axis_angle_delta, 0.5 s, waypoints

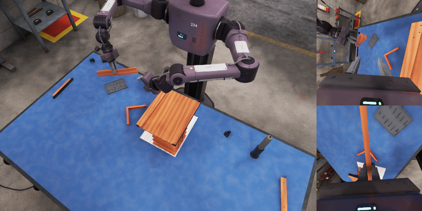R 451 -312 237, 26 43 -87, -94 -10 -33, 11. L 500 -62 327, -17 -77 -62, -6 64 -77, 53. Base. Camera 1051 431 1186, -46 -33 -83, -55 84 -4

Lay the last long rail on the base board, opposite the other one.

right position: -0.5 10.6 3.5; rotation: 0.08 -0.34 0.94 37.1; gripper: 0.0
left position: -0.1 -0.4 -0.1; rotation: 0.88 -0.47 -0.04 1.3
base: 0.0 0.0 0.0
